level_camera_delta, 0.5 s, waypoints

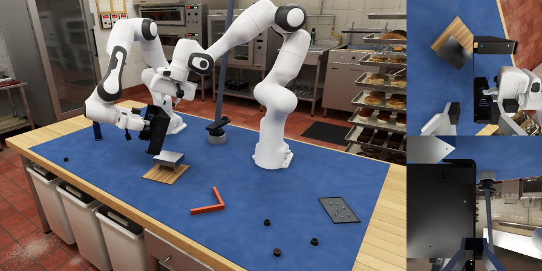R -285 499 1308, 86 37 36, -38 0 92, 1. L -162 387 1242, -35 93 -14, -86 -37 -35, 36. Camera 717, -1 40 91, 100 3 0

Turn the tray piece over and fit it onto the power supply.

R500499500498500499499 L485538493501499499500
